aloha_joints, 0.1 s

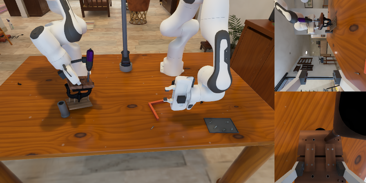R joints 35 -19 -27 163 18 41 -121, 386 -264 179, -15 32 -93, 90 44 1, 65. L joints -3 29 -3 132 85 94 -71, 512 200 151, 0 -100 0, 0 0 -100, 52. Camera 1118 3 669, -78 6 -63, 7 100 1
[-0.051, 0.505, -0.060, 2.308, 1.485, 1.634, -1.243, 0.65, 0.607, -0.324, -0.476, 2.838, 0.317, 0.714, -2.120, 0.81]

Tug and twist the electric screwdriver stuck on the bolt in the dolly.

[-0.050, 0.505, -0.060, 2.308, 1.485, 1.634, -1.243, 0.65, 0.634, -0.302, -0.487, 2.860, 0.360, 0.693, -2.152, 0.68]
